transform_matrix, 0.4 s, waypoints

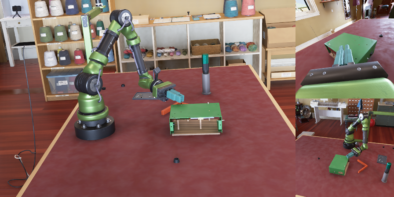R 365 54 111, 70 -69 -17, -70 -71 1, 6. Camera 380 -1506 680, -9 94 -34, 99 7 -8
matrix: 0.128 -0.701 0.701 0.365 -0.110 -0.713 -0.693 0.054 0.986 0.012 -0.168 0.111; gripper: 0.006

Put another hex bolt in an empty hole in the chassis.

matrix: 0.128 -0.701 0.702 0.365 -0.109 -0.713 -0.692 0.052 0.986 0.012 -0.167 0.106; gripper: 0.000
